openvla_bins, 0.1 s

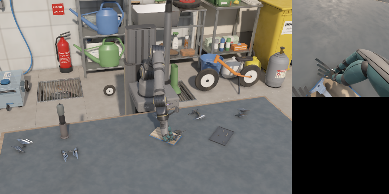R 137 225 1654, 46 66 59, -34 75 -57, 3, tips 13 29 105, 18 44 106, 3 46 104. Base. Camera 1843, 1 -86 -52

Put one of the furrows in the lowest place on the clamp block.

128 128 128 128 128 128 60 128 126 128 128 132 128 128 130 128 128 128 128
